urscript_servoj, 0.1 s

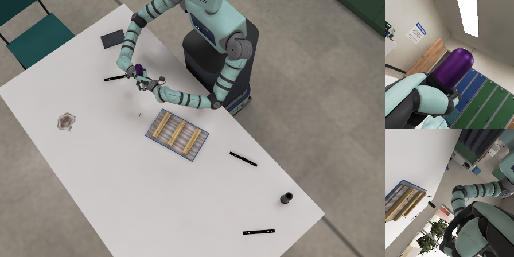R joints 50 37 -41 81 -63 65 -6, 536 -9 161, 54 83 -13, -84 54 0, 0, tips 15 34 90, 16 43 91, 5 36 58. L joints 48 20 -22 94 120 -50 41, 497 -61 328, -48 -88 7, -87 46 -18, 0, tips 31 -53 87, 16 -28 62, 5 -27 62. Torso joints 220. Base. Camera 833 875 1909, -19 -29 -94, -76 65 -5
servoj([0.8704, 0.6499, -0.7171, 1.4223, -1.0977, 1.1352, -0.1119]) # right
rq_move(255) # right
set_thumb([0.015, 0.034, 0.090]) # right
set_index([0.016, 0.043, 0.091]) # right
set_middle([0.005, 0.036, 0.058]) # right
servoj([0.8445, 0.3413, -0.3802, 1.6378, 2.1017, -0.8748, 0.7104]) # left
rq_move(255) # left
set_thumb([0.031, -0.053, 0.087]) # left
set_index([0.016, -0.028, 0.062]) # left
set_middle([0.005, -0.027, 0.062]) # left
set_torso([0.220])
set_base([0.000, 0.000, 0.0000])

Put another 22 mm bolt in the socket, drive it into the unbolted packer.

servoj([0.8700, 0.6501, -0.7171, 1.4232, -1.0977, 1.1347, -0.1116]) # right
set_thumb([0.015, 0.035, 0.090]) # right
set_index([0.016, 0.042, 0.091]) # right
servoj([0.8400, 0.3436, -0.3798, 1.6376, 2.1039, -0.8808, 0.7048]) # left
set_thumb([0.028, -0.063, 0.080]) # left
set_index([0.018, -0.038, 0.042]) # left
set_middle([0.005, -0.037, 0.047]) # left
set_base([0.000, 0.000, -0.0001])
